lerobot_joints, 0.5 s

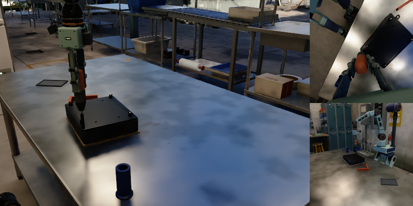R joints 31 10 11 109 -2 62 -155, 417 -151 230, -1 1 -100, 70 71 0, 37. Torso joints 282. Base. Camera 84 -1020 532, 55 75 -38, 81 -59 -1
{"j1.pos": 31.4, "j2.pos": 10.0, "j3.pos": 10.9, "j4.pos": 108.6, "j5.pos": -1.5, "j6.pos": 62.2, "j7.pos": -155.2, "grip.pos": 27, "t1.pos": 282.4, "forward.pos": 0.0, "left.pos": 0.0, "turn_left.pos": 0.0}

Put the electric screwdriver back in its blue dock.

{"j1.pos": 31.3, "j2.pos": 10.5, "j3.pos": 10.9, "j4.pos": 108.7, "j5.pos": -1.8, "j6.pos": 61.7, "j7.pos": -154.9, "grip.pos": 1, "t1.pos": 282.3, "forward.pos": 0.0, "left.pos": 0.1, "turn_left.pos": 0.0}
